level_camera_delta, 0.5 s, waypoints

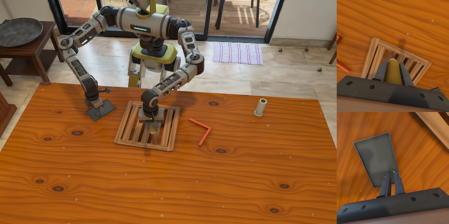R -394 1132 949, 0 100 0, 65 0 -76, 10. L -77 1028 755, 0 100 -2, -100 0 -2, 31. Base. Camera 1171, 0 77 64, 100 0 0

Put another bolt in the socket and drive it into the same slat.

R500500501 L498500502499499500490 B500500500
